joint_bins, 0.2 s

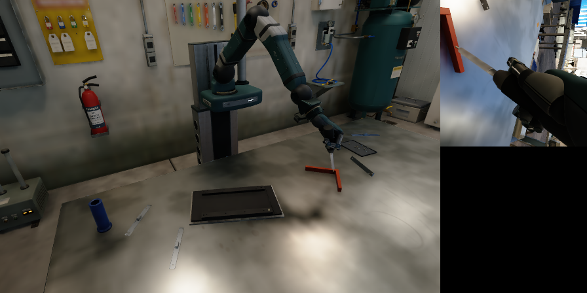R joints -9 40 101 -12 -62, 714 81 174, 51 -46 -73, 58 81 -10, 0, tips 67 96 77, 21 34 74, 5 34 71. Torso joints 645. Base. Camera 1212 -543 600, -81 35 -47, 42 91 -5

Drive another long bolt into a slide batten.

141 127 128 129 120 0 128 128 128 128 128 128 128 128 128 128 128 128 128
